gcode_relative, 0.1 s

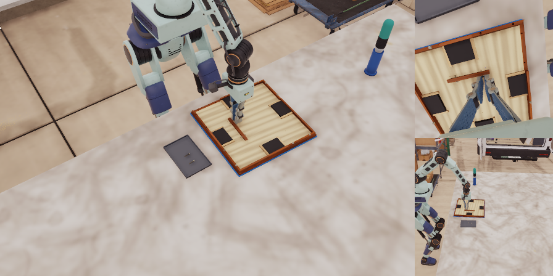R 467 -27 30, 0 3 -100, -100 5 0, 6. Base. Camera 1214 -636 1099, -53 34 -78, 56 83 -1

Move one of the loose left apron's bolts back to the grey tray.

G91 G1 X-0.9 Y-0.9 Z0.6 A3.0 B-0.2 C0.4 S0.0
